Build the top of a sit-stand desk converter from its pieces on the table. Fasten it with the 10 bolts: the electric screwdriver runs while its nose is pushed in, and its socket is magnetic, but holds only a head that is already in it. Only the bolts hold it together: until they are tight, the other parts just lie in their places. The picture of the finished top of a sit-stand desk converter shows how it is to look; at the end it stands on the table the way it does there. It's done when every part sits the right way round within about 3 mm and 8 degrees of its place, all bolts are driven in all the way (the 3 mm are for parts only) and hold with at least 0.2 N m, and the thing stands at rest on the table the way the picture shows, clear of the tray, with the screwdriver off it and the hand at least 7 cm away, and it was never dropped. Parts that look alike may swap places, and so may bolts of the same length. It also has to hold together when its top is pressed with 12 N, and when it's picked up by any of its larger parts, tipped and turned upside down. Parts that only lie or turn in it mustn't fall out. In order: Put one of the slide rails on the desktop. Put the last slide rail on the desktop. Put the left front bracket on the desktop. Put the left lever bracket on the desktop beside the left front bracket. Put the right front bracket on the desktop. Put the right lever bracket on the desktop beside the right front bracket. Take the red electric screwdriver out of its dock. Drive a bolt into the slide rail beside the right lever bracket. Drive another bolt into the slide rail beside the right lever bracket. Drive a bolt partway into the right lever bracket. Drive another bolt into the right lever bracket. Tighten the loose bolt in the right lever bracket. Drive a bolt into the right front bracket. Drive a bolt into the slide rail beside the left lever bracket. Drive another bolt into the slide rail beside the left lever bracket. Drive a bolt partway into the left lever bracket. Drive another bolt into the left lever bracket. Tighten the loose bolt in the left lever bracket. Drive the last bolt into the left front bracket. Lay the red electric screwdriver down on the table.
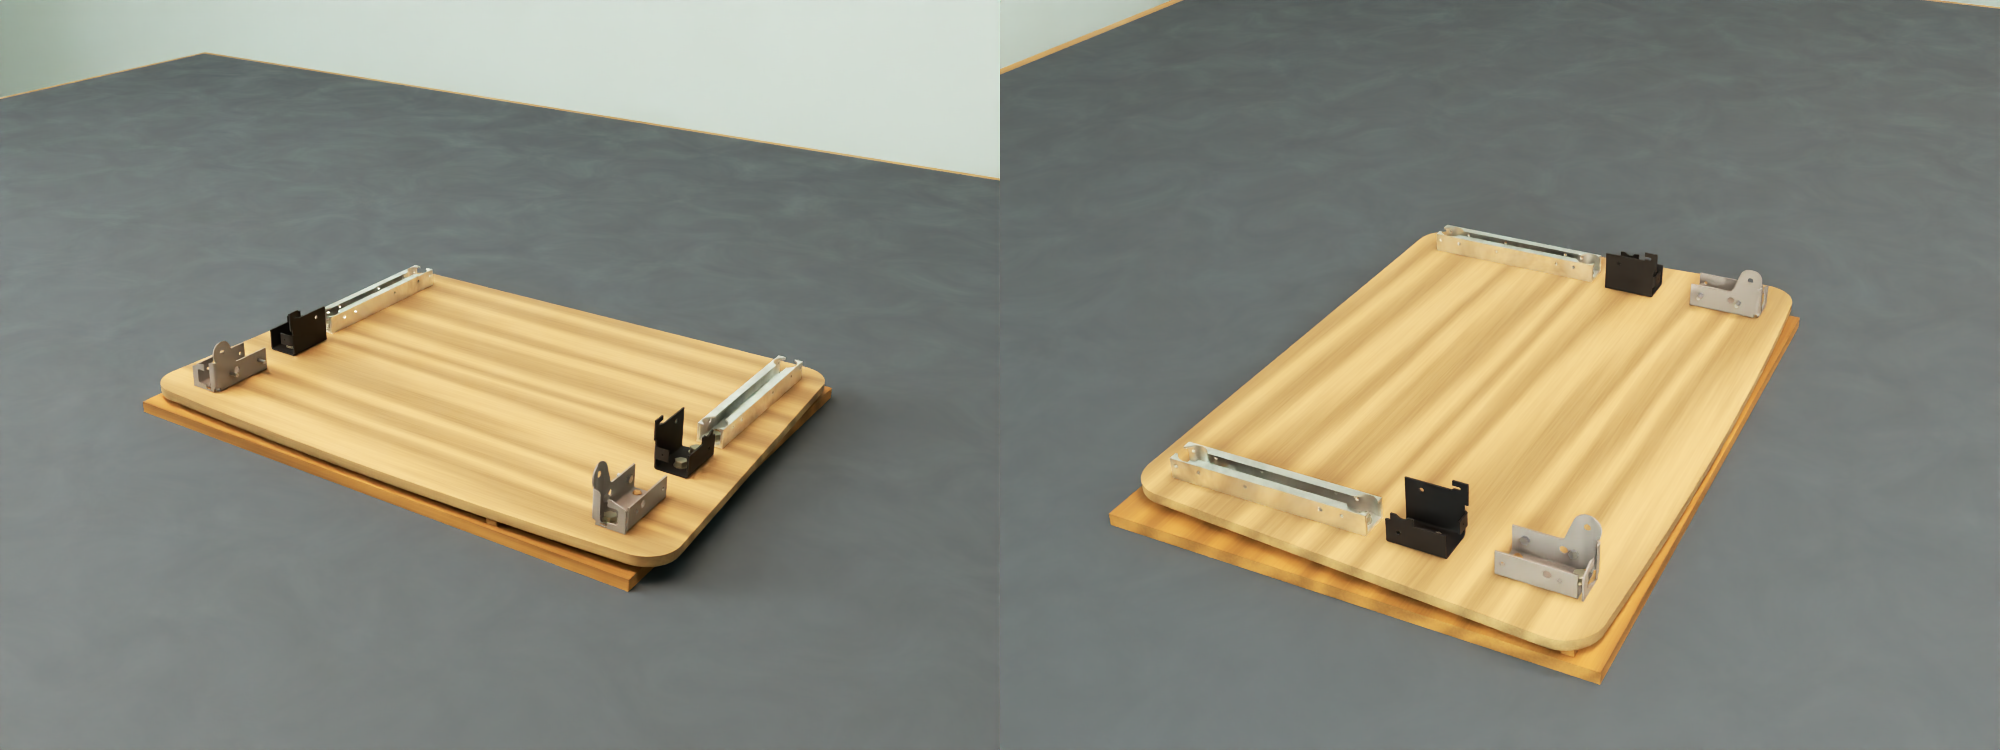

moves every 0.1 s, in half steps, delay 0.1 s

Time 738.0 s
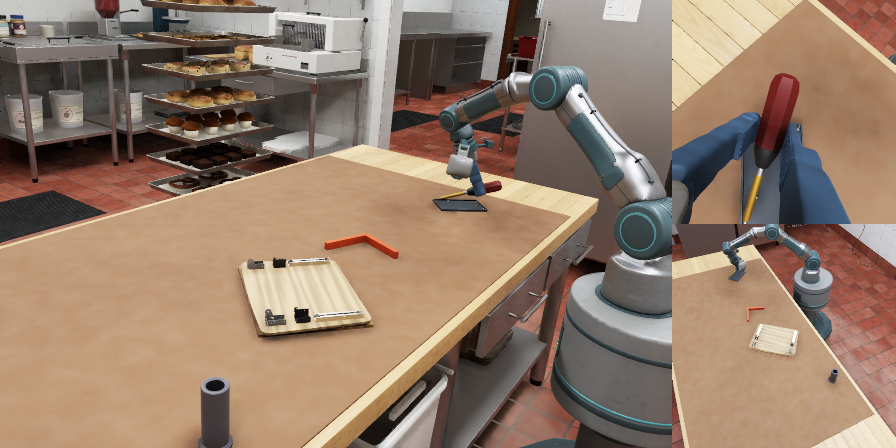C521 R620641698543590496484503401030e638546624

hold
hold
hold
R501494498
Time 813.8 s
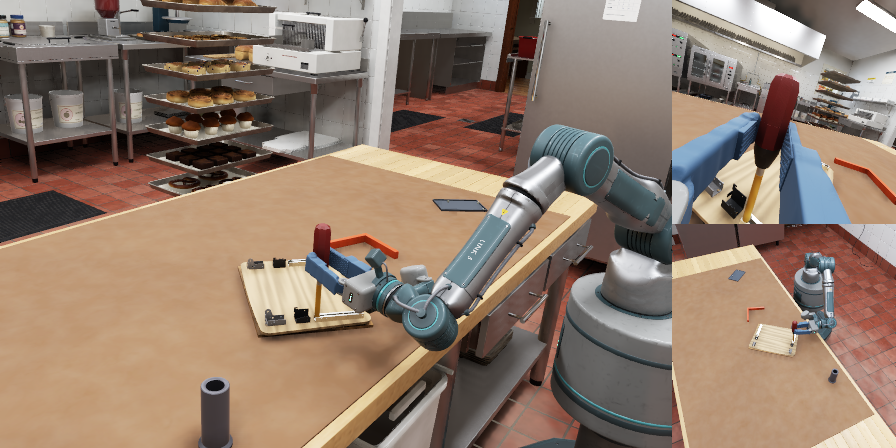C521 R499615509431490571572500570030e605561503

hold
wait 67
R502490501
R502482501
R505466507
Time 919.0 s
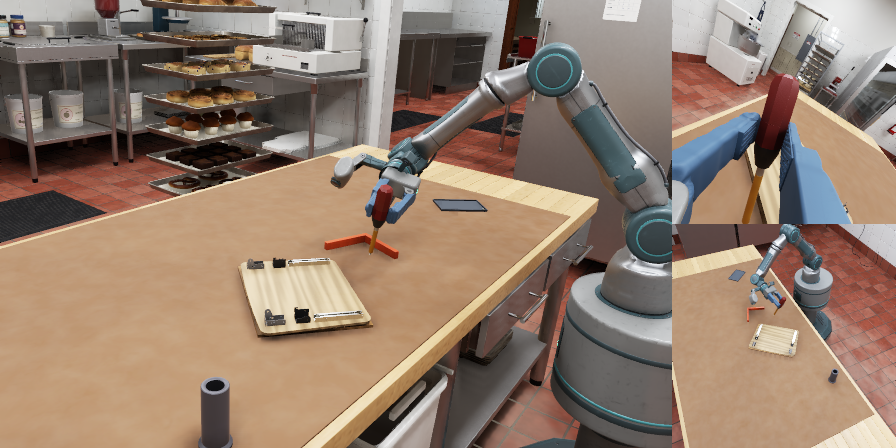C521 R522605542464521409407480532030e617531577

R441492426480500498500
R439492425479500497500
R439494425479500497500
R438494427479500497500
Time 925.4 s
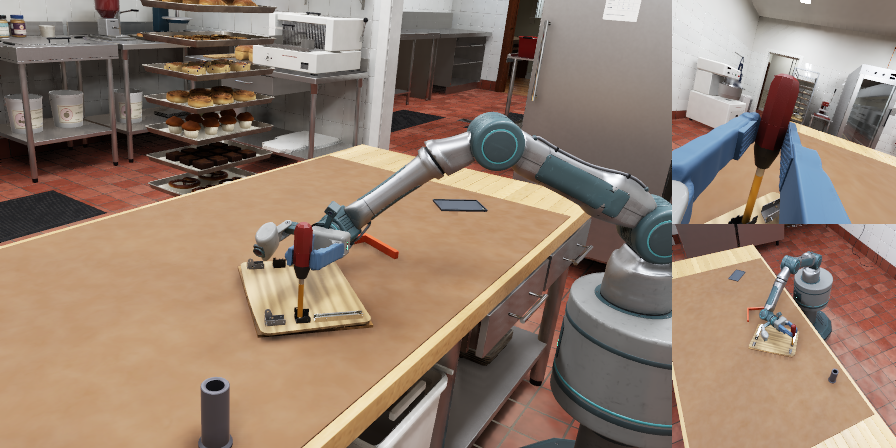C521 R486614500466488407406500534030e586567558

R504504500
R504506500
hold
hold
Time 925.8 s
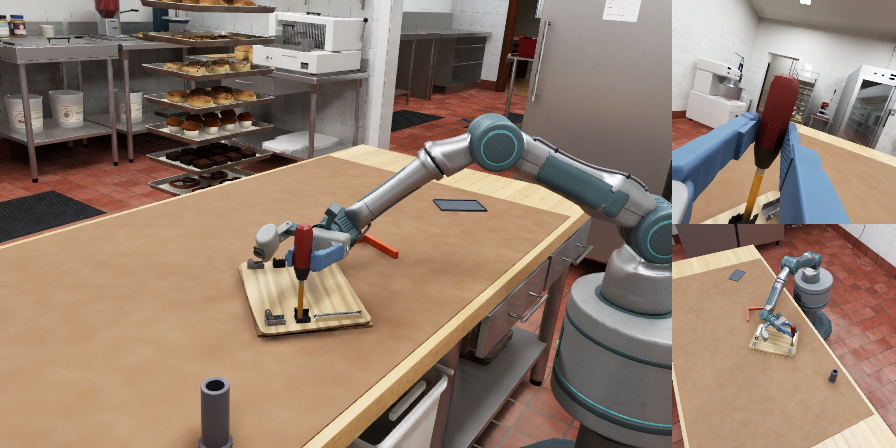C521 R486615500466488407406500534030e586568558

hold
hold
R505498498
hold
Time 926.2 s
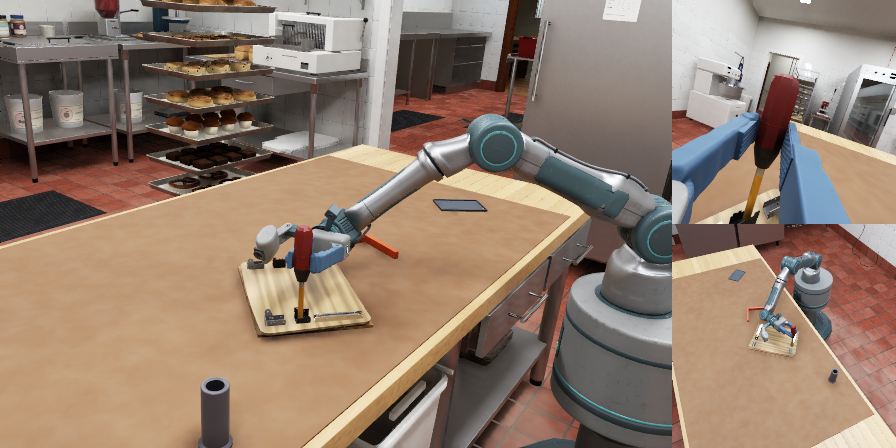C521 R486616500466488407406500534030e586568558

R504498500
hold
hold
R503498499
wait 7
R503500499
R504502500
R504504500
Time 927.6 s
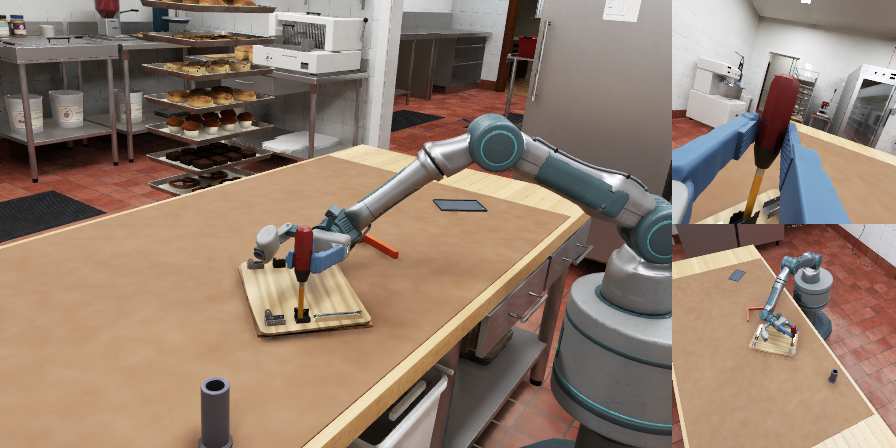C521 R486616500466488407406500534030e586568558

R502504501
hold
R503502499
hold
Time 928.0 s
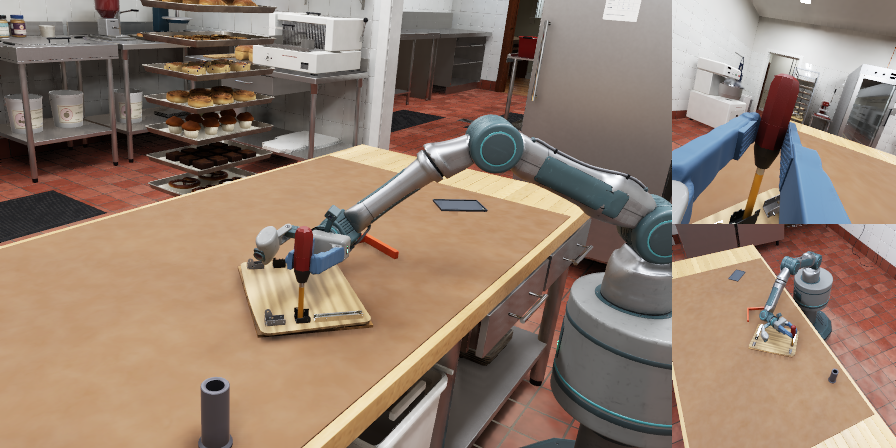C521 R486616501466488407406500534030e586568558

R505502498
hold
R504502500
hold
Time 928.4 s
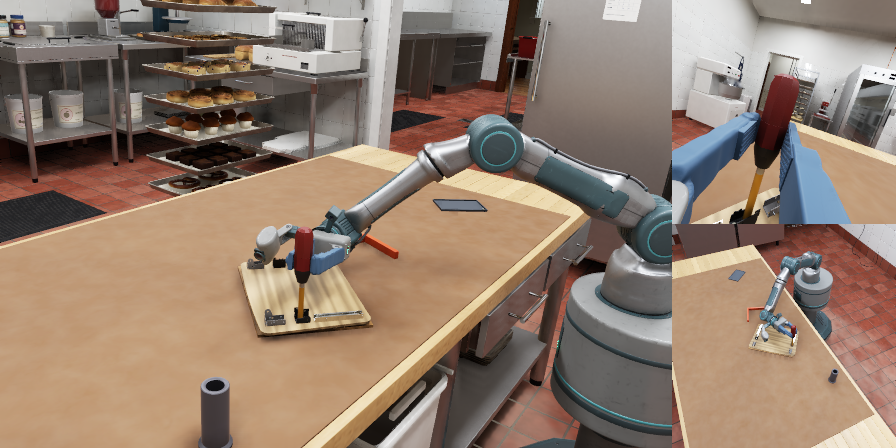C521 R486617500466488407406500534030e586568558

R503502499
hold
hold
hold
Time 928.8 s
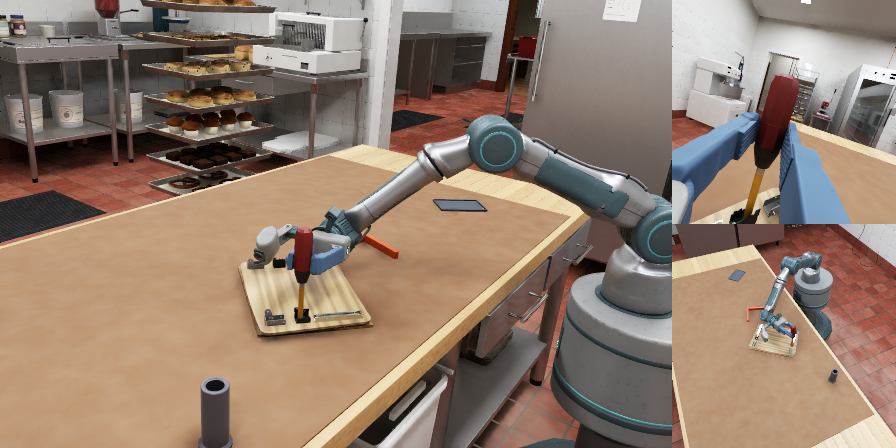C521 R486617500466488407406500534030e586568558

R503502499
hold
hold
R504502500
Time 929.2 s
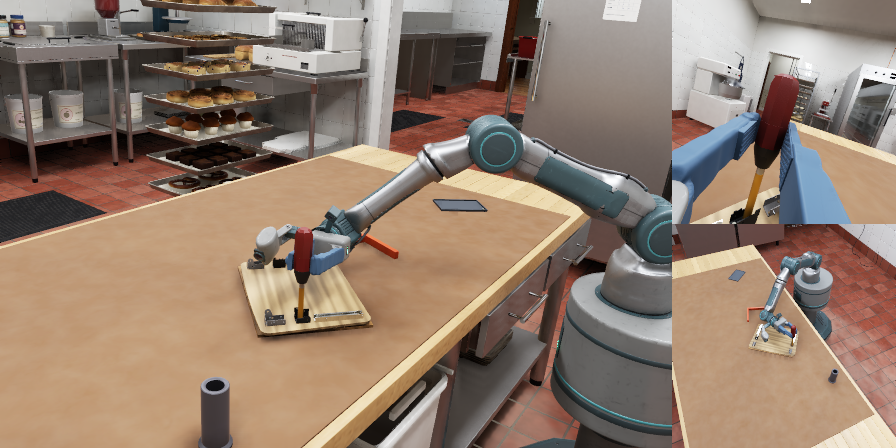C521 R486617500466488407406500534030e585568558

hold
hold
R503502499
hold
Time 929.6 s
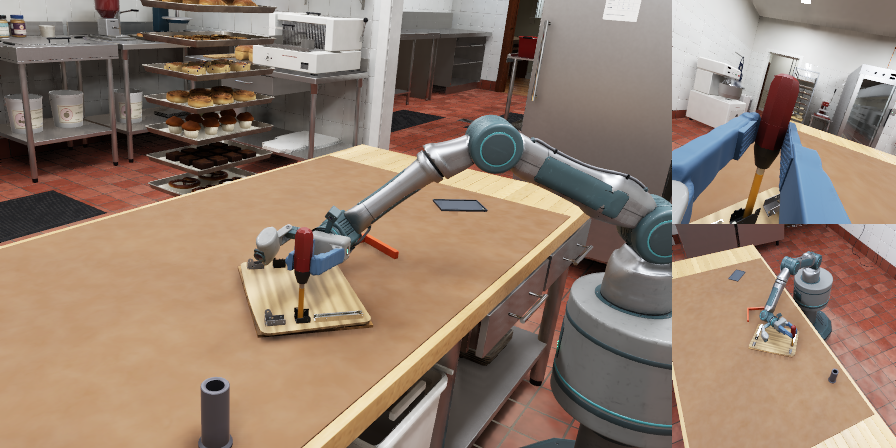C521 R486617500466488407406500534030e585568558

hold
hold
R504502500
hold
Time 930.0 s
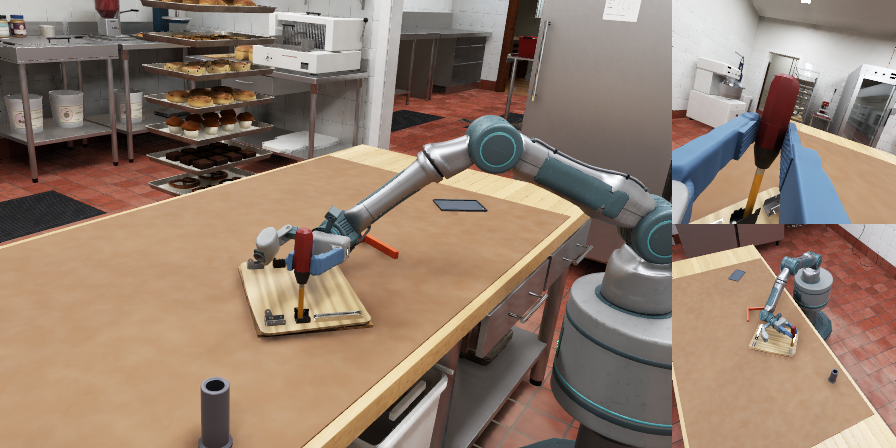C521 R486617500466488407406500534030e585569558

R503504499
R503502499
hold
hold
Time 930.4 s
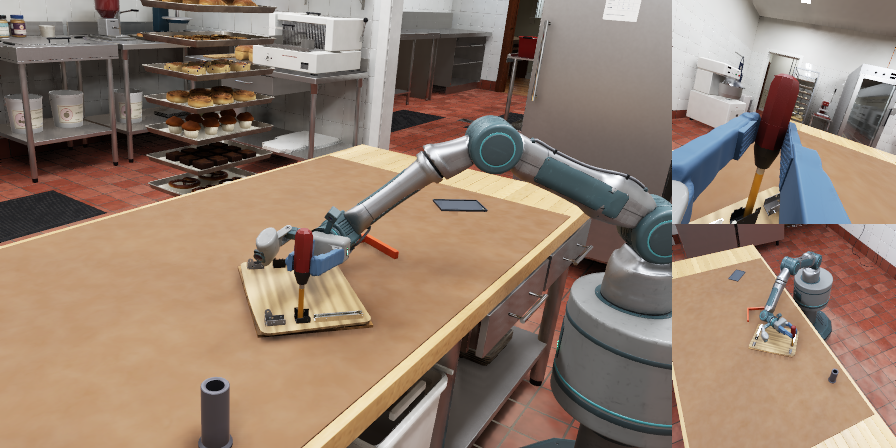C521 R486617500466488407406500534030e585569558

R503504499
hold
R504502500
hold
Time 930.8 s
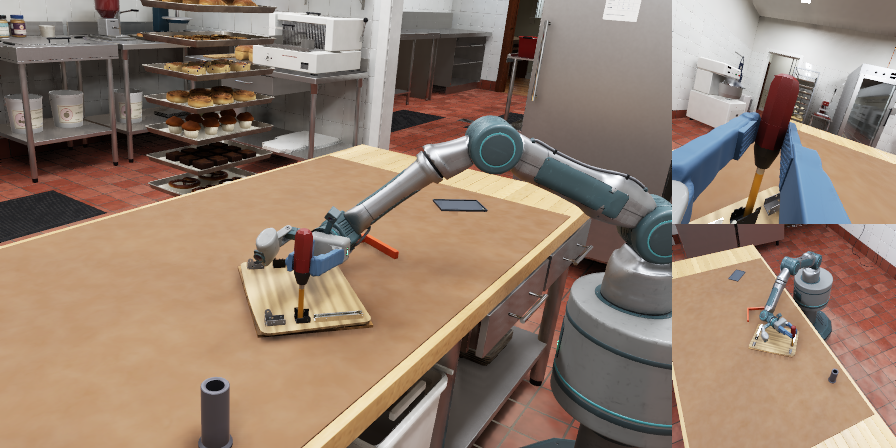C521 R486617500466488407406500534030e585569558

hold
R503502499
hold
hold
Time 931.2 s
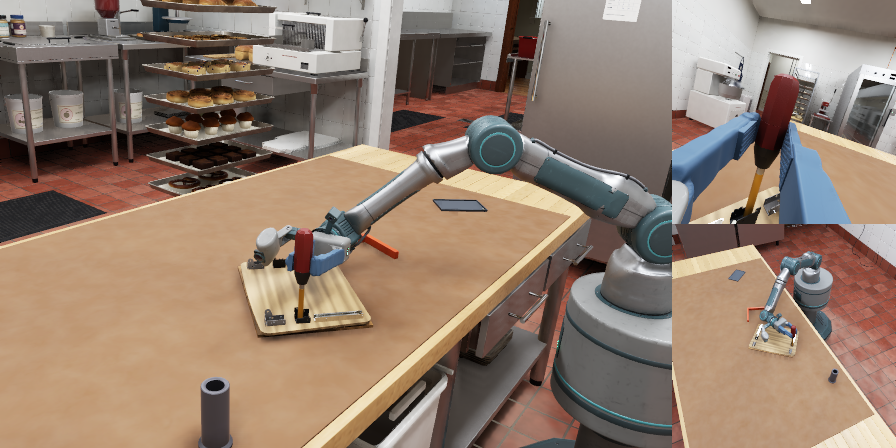C521 R486617500466488407406500534030e585569558

R504504500
hold
R503502499
hold
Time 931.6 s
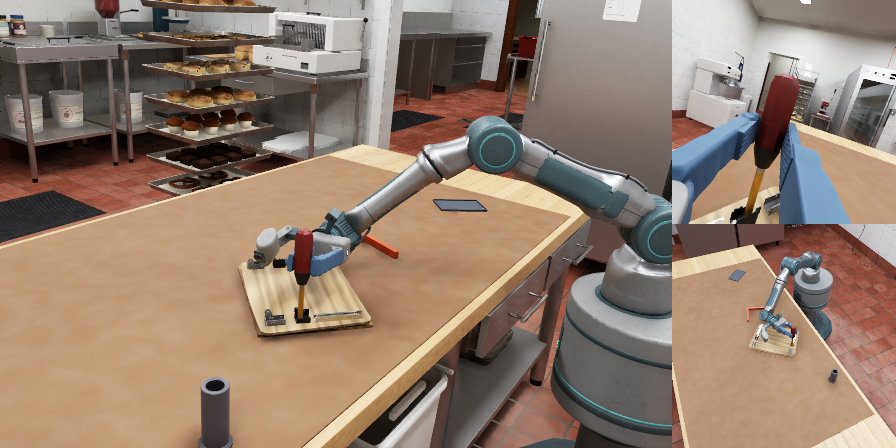C521 R486617501466488407406500534030e585569558

hold
hold
hold
hold
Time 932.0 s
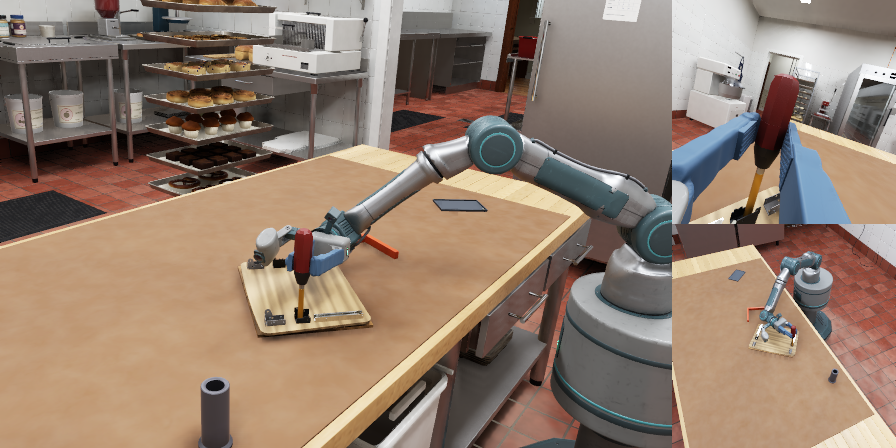C521 R486617500466488407406500534030e585569558

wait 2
R503498499
R501494498
R494494494504500493500
R484494491508500486500
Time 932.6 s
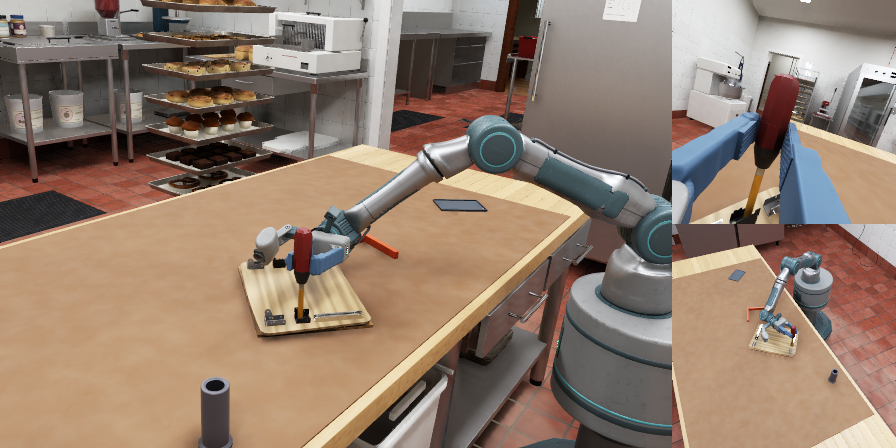C521 R486617500466489407406501534030e585569558

R495494488512500495500
R514490487512500511500
R525486496503502523500
R527486508492500523500
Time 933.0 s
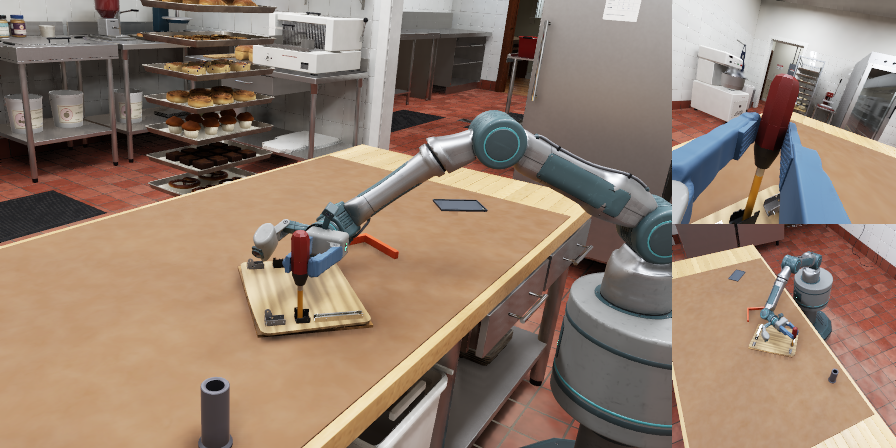C521 R486617498466497406406498534030e587566557

R519490520482498515500
R509492525478498506500
R496494523478498495500
R487498516484498484500
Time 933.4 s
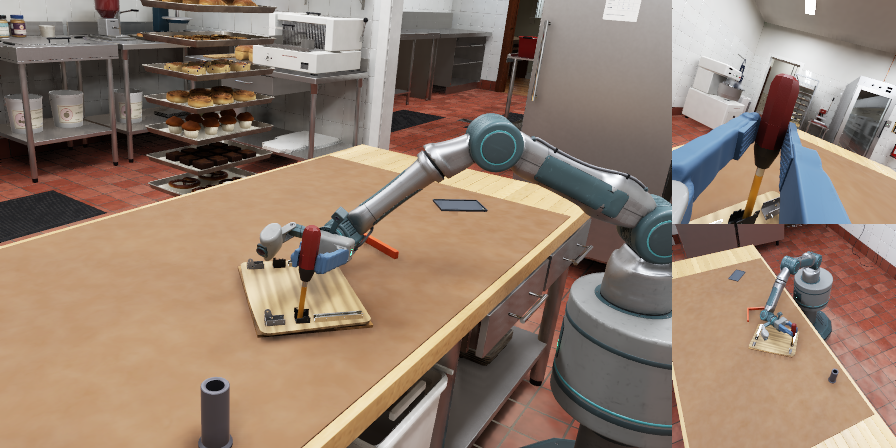C521 R488615502467482407406494534030e586568558

R488498500499500486500
R496494486515502494500
R502492485514502499500
R502496492507500499500
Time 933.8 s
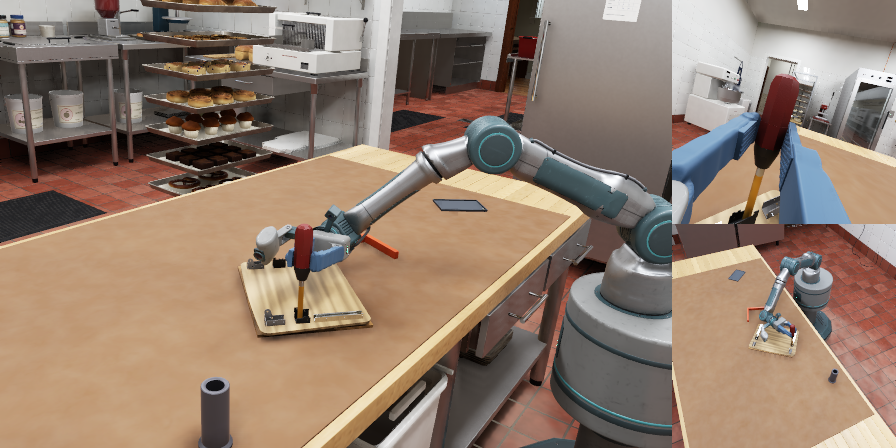C521 R486615501466486407406500534030e585569558

hold
hold
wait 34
R504494500
R504490500
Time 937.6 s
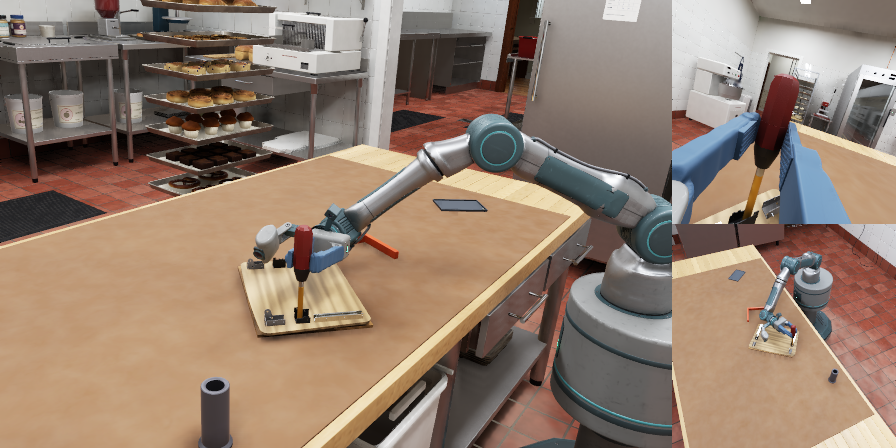C521 R486616501466488407406500534030e586568558

R507488499
R512488502
R519492504
R519494504
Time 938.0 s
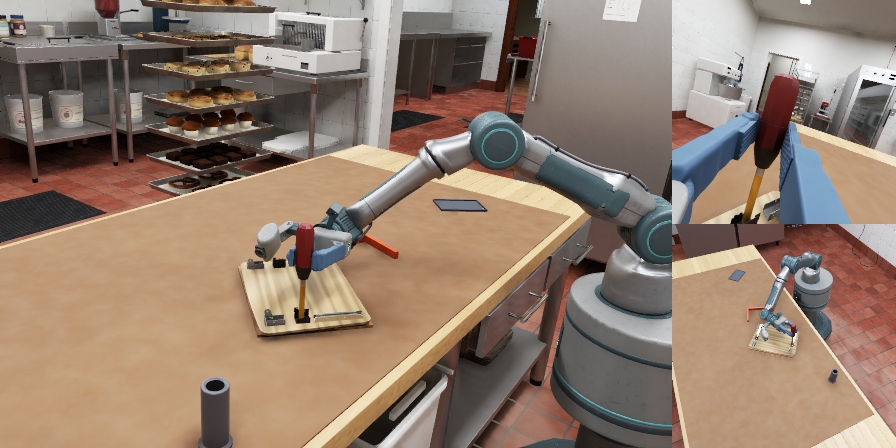C521 R487615501466488407406500534030e587566558

R514496503
R510500503
R506502501
R503502499
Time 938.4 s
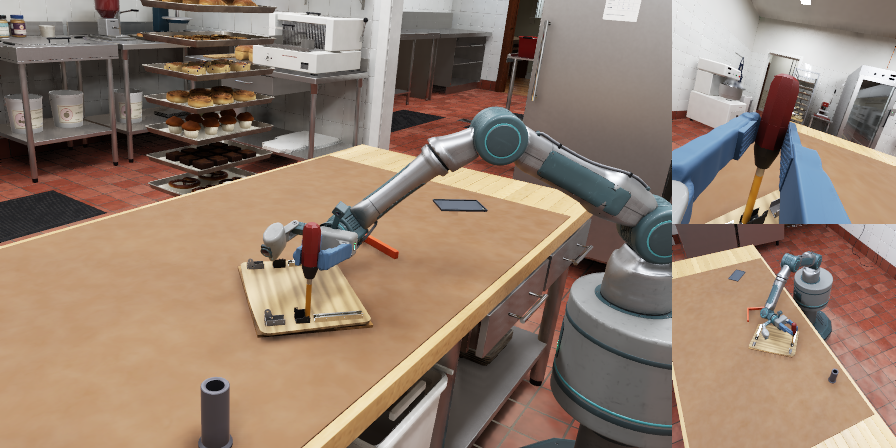C521 R489615501466488407406500534030e587564558

R503502499
R504502500
R504502500
hold
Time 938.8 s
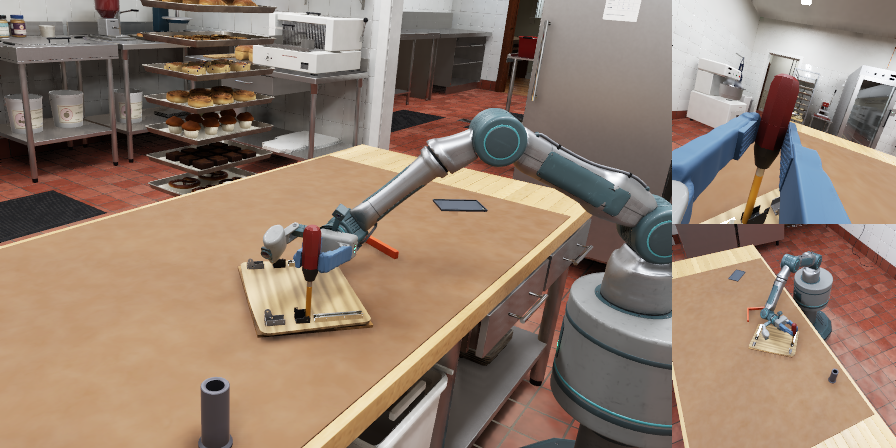C521 R490616501466488407406500534030e587565558

hold
hold
hold
hold
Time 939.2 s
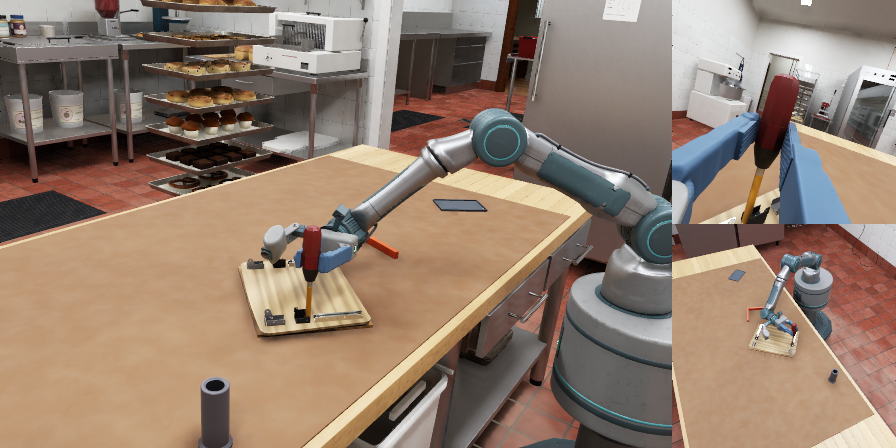C521 R490616501466488407406500534030e587565558

hold
hold
R504504500
hold
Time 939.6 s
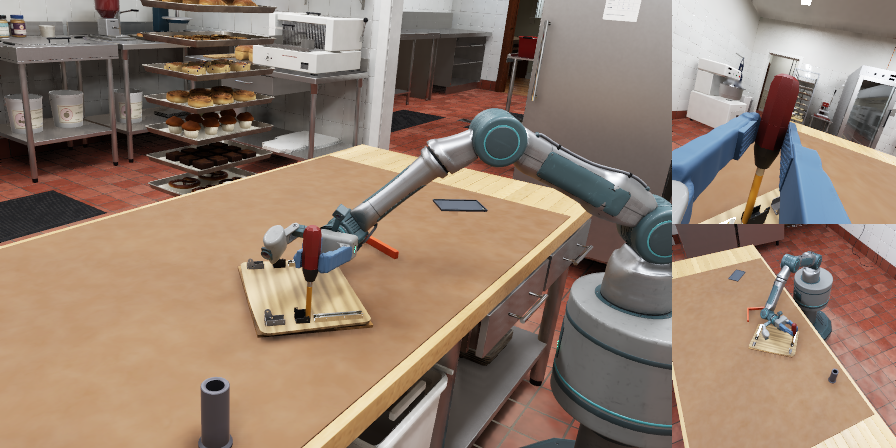C521 R490616501466488407406500534030e587565558

hold
R504504500
hold
hold
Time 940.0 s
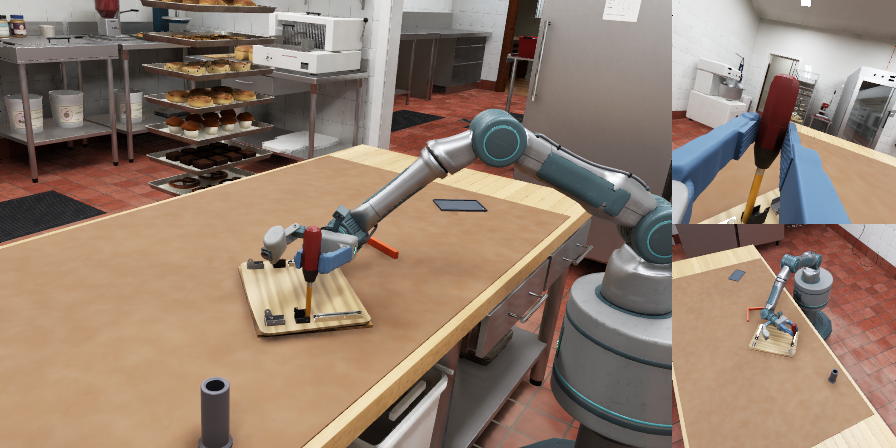C521 R490616501466487407406499534030e587565558

hold
hold
hold
R504504500
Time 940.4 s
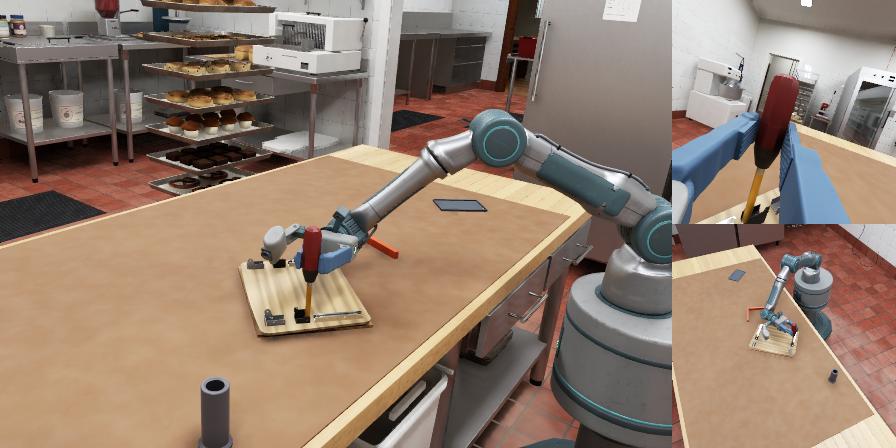C521 R490616501466487407406499534030e587565558

hold
hold
hold
hold
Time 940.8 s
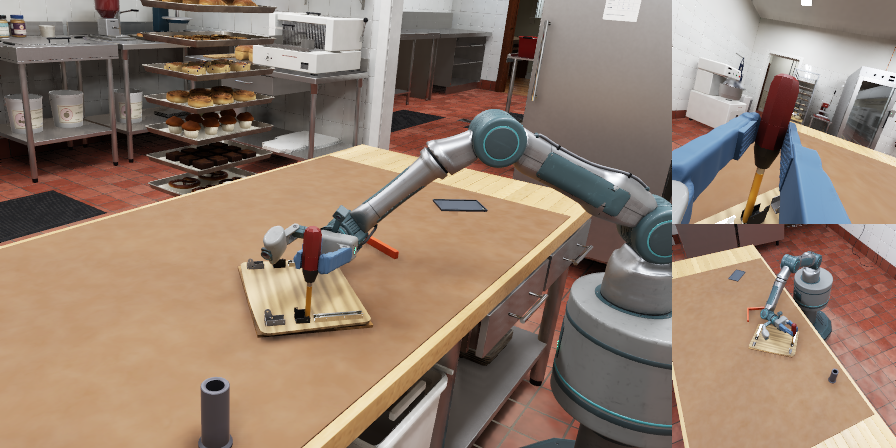C521 R490616501466487407406499534030e587565558

hold
hold
hold
hold
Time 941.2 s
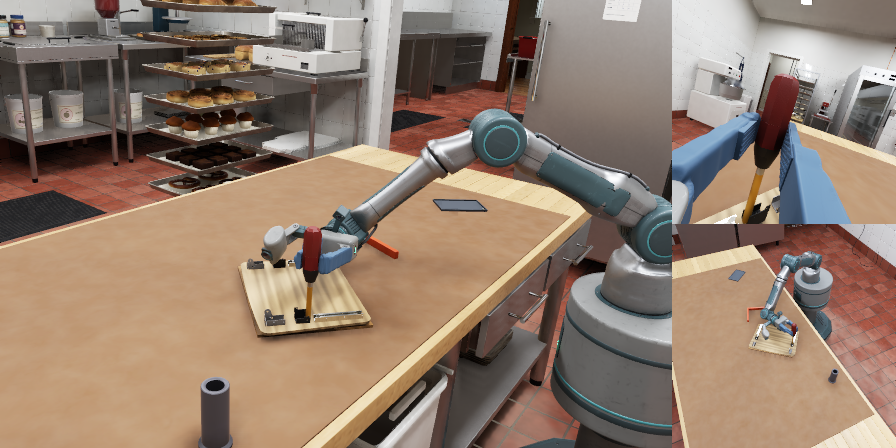C521 R490617501466488407406500534030e587565558

R503502499
hold
hold
hold
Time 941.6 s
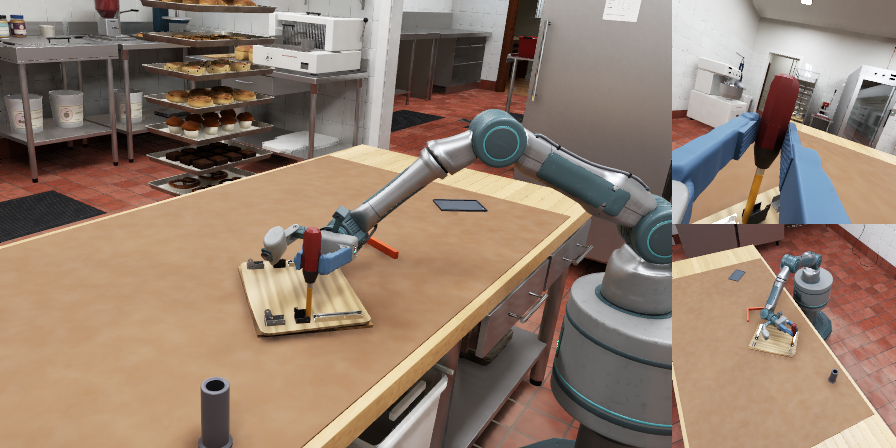C521 R490617501466488407406500534030e587565558

R504504500
hold
hold
hold
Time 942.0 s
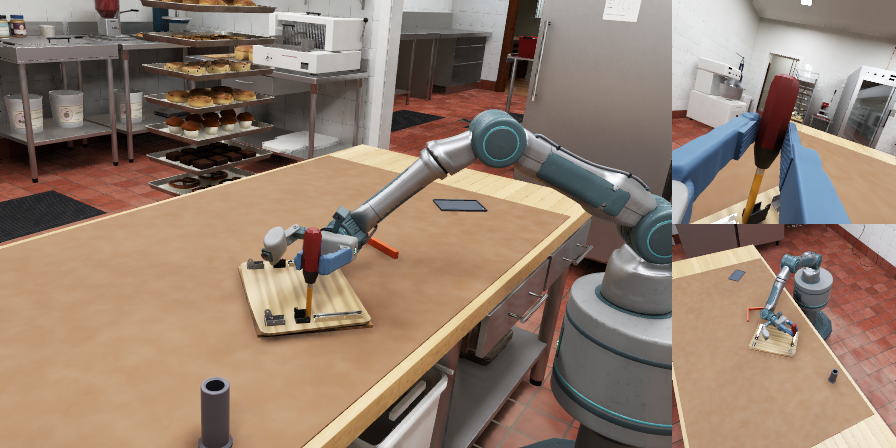C521 R490617501466488407406500534030e587566558

hold
hold
hold
R503504499
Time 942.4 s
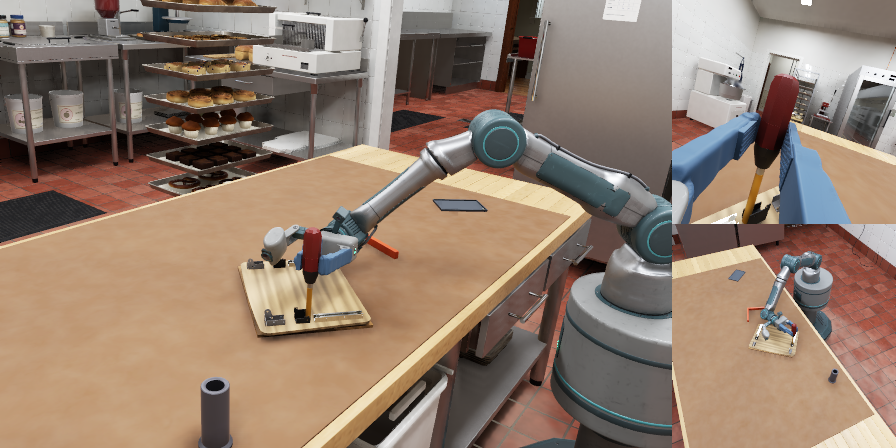C521 R490617501466488407406500534030e587566558

hold
hold
R504502500
hold
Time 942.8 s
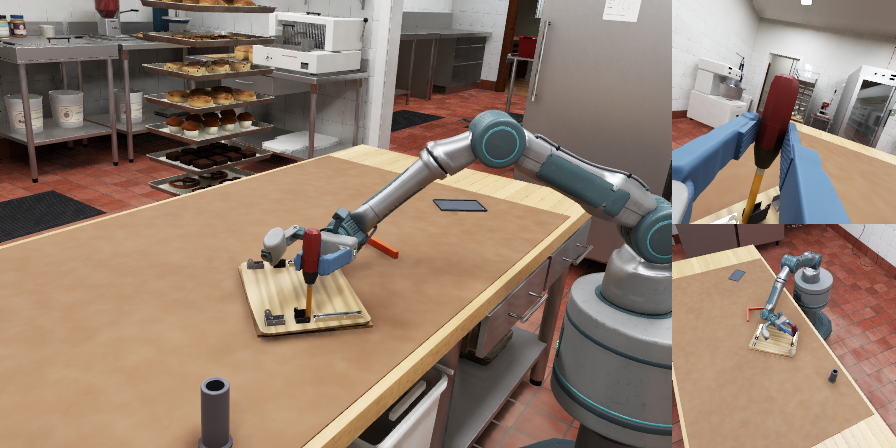C521 R490617501466488407406500534030e587566558

hold
hold
hold
hold
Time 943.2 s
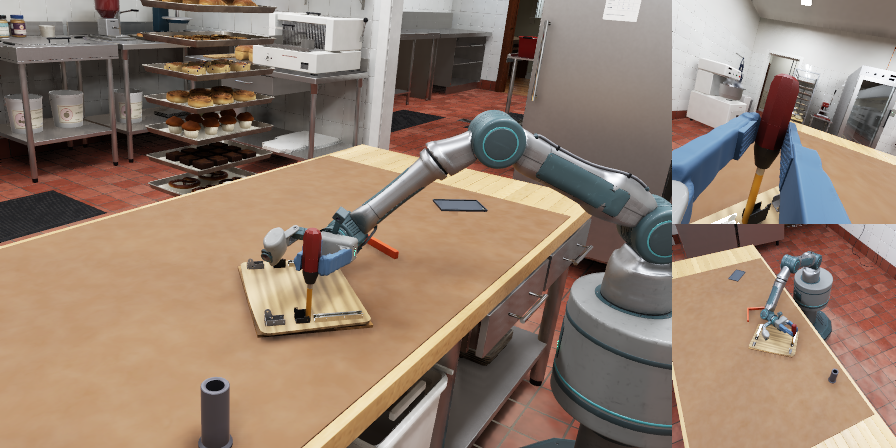C521 R490617501467487407406500534030e587566558

hold
R503504499
hold
R503506499
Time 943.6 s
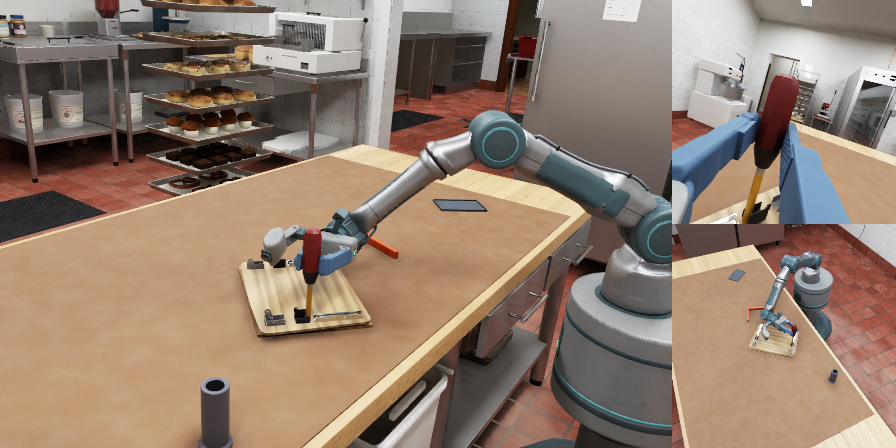C521 R490617501467487407406500534030e586566558

hold
hold
R504502500
hold
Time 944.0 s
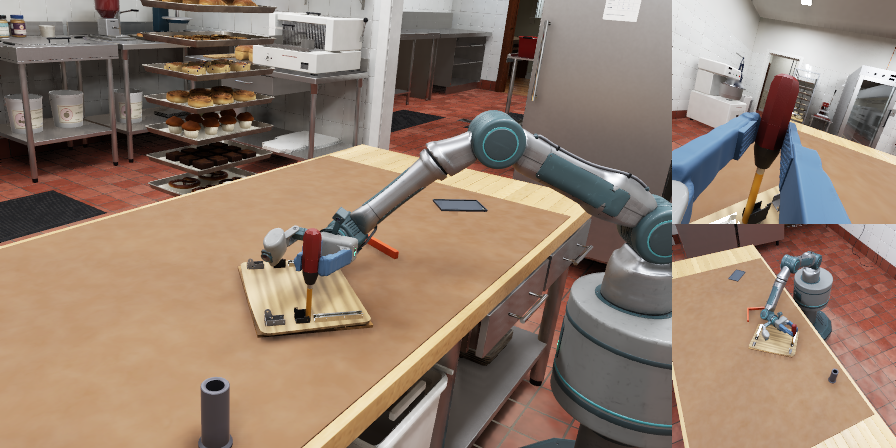C521 R490617501466487407406500534030e587566558

hold
hold
hold
hold
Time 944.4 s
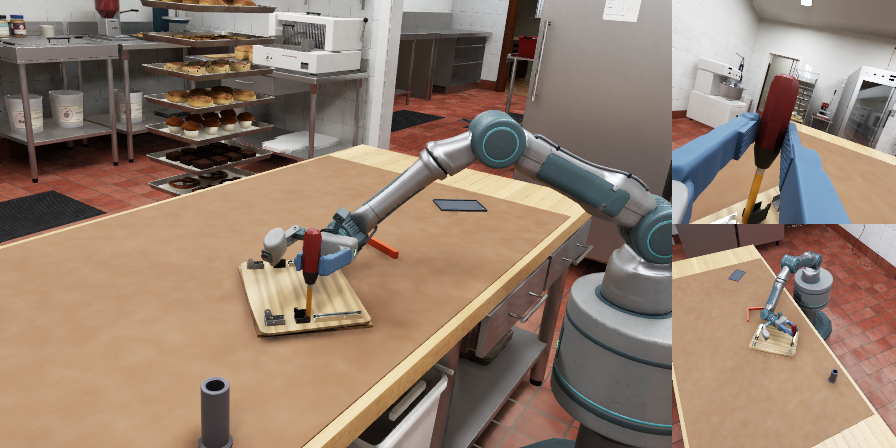C521 R490617501466487407406500534030e587566558

hold
R503502499
R503498499
R497494496503500495500
R489494491506500485500
R491494488510500487500
